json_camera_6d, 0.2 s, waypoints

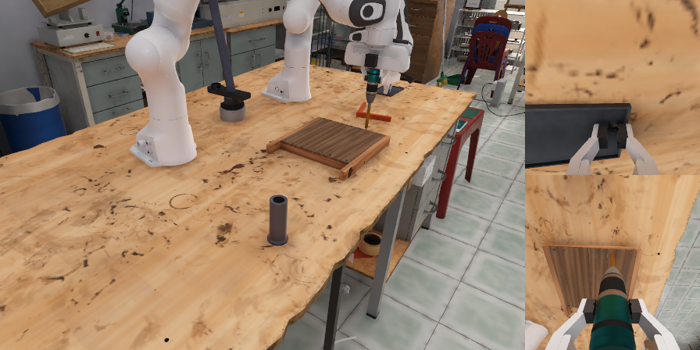R 355 -309 1231, 0 87 50, 81 29 -51, 35. L 564 -381 1744, -8 91 40, -58 28 -77, 10. Camera 560, 0 -87 -50
{"right": {"position": [0.355, -0.309, 1.231], "rotation": [0.593, -0.400, 0.699, 0.805, 0.294, -0.515], "gripper": 0.035}, "left": {"position": [0.564, -0.381, 1.744], "rotation": [0.812, 0.295, -0.504, -0.578, 0.282, -0.766], "gripper": 0.010}}

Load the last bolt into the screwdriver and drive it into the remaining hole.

{"right": {"position": [0.355, -0.310, 1.231], "rotation": [0.593, -0.400, 0.698, 0.805, 0.296, -0.514], "gripper": 0.000}, "left": {"position": [0.564, -0.381, 1.744], "rotation": [0.812, 0.296, -0.504, -0.578, 0.282, -0.766], "gripper": 0.007}}
